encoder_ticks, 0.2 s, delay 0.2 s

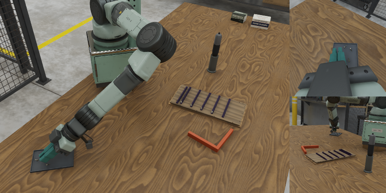R joints -21 84 -49 107 40 -4 52, 425 -340 42, 10 -78 -62, -99 -15 2, 6. Camera 1068 -148 809, -74 19 -65, 24 97 1
1812,3000,1490,3271,2500,1999,2644,6

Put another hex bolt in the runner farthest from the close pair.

1730,2889,1517,3334,2456,2115,2599,0
